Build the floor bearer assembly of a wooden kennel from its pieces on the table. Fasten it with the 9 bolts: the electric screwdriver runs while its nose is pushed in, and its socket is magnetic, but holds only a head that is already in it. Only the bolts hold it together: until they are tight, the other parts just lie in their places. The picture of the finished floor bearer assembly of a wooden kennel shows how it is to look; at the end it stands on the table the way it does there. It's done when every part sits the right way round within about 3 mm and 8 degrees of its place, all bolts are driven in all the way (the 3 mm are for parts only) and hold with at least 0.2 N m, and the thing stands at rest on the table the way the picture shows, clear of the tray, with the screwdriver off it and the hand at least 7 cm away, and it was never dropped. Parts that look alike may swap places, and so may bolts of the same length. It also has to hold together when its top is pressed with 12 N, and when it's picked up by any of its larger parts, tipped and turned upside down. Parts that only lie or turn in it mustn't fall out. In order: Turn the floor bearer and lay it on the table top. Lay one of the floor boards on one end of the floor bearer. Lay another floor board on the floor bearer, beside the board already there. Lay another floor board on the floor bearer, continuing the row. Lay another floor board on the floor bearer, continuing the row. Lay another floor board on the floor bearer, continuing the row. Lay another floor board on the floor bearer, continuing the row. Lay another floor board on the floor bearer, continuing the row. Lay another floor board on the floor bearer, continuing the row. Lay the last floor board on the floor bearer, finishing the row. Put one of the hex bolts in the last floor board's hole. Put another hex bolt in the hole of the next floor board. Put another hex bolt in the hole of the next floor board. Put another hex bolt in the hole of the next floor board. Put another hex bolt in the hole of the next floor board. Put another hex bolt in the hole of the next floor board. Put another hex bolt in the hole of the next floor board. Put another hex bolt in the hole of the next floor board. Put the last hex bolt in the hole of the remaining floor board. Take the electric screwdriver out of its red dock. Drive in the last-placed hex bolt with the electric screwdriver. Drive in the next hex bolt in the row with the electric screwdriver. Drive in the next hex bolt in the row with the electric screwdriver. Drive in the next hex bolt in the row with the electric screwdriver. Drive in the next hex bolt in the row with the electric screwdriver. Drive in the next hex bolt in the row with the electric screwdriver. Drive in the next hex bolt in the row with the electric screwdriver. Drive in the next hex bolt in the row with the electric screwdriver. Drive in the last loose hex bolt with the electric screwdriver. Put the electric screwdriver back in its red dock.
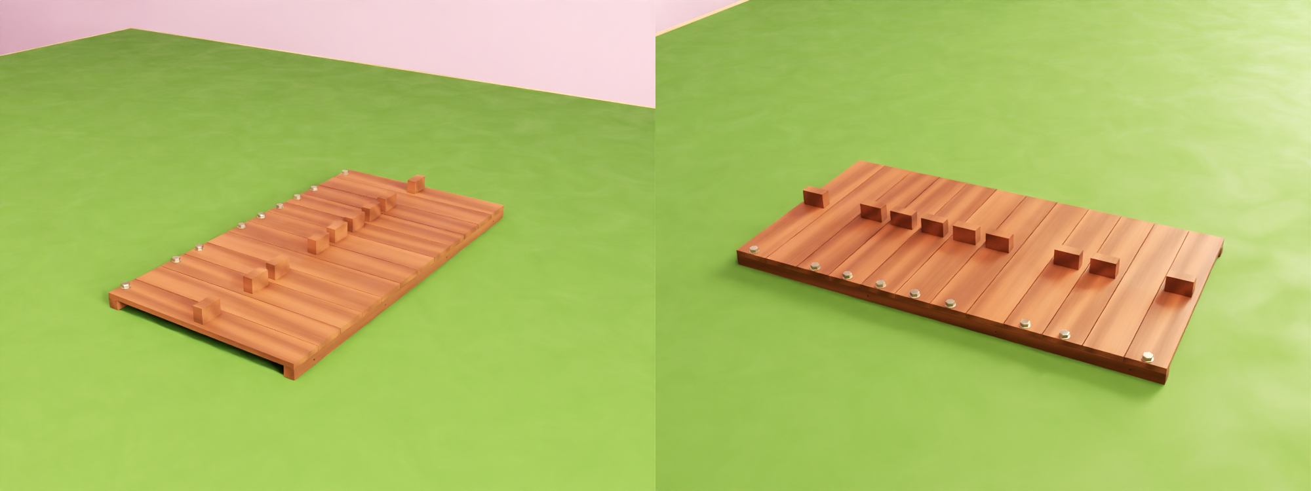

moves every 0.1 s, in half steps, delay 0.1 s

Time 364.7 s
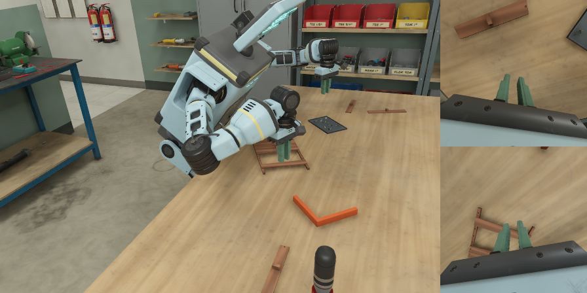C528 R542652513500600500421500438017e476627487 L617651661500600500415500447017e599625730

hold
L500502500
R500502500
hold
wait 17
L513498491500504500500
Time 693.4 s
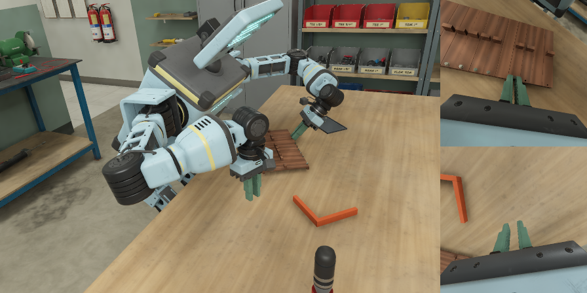C528 R511642451500600500422500438017e441603423 L562663572435576497494499600006e579607648

hold
hold
hold
hold
hold
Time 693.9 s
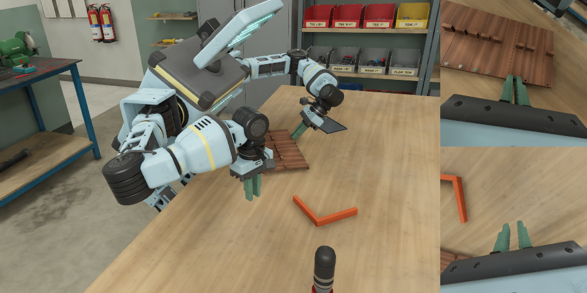C528 R511642451500600500422500438017e441603423 L562663572435576497494499600006e579607648

hold
hold
hold
hold
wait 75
L500504500
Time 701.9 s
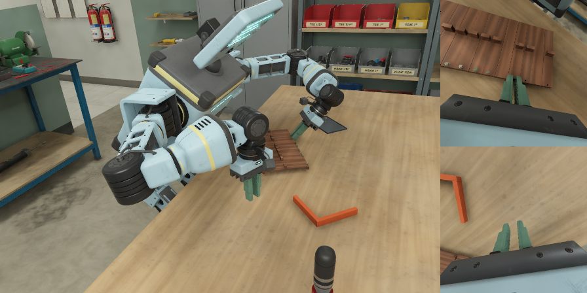C528 R511642451500600500422500438017e441603423 L561663572435576497494499600006e579607648

L500506500500500500514
L500504500500500500507
hold
hold
L499502498
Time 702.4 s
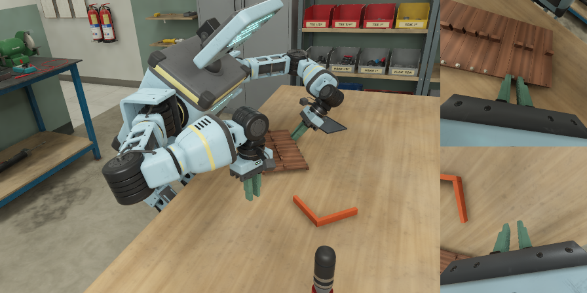C528 R511642451500600500422500438017e441603423 L562663572435576497494499600013e579607648

hold
L499500498
L500484500
L501468502499496498500
L509460509501482493500e487474531
